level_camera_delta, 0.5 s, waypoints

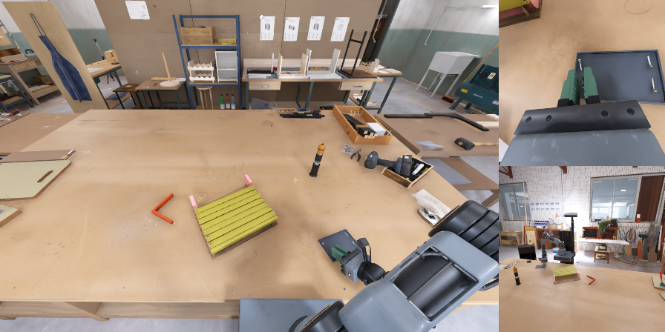R 343 713 322, -45 44 78, 87 0 50, 11. Base. Camera 1507, 0 65 76, 100 0 0

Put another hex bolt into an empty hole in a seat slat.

R502500502500499500502 B500500500
